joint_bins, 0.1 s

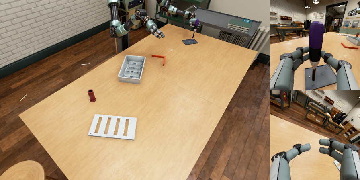R joints 30 29 106 16 -67 74, 701 -399 364, 92 -14 -36, 6 -87 49, 20, tips 0 -19 129, 12 18 131, -12 18 131. L joints 24 35 52 119 -71 -8, 636 368 153, 63 -77 -10, -77 -63 -1, 24, tips 0 21 145, 12 -20 146, -12 -20 146. Torso joints 689. Base. Camera 1208 -1264 877, -46 52 -72, 76 65 -1

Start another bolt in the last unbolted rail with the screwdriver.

128 128 128 128 128 128 39 128 128 128 128 128 128 128 128 128 128 128 128 128 128 128 20 128 128 128 128 128 128 128 128 128 128 128 128 128
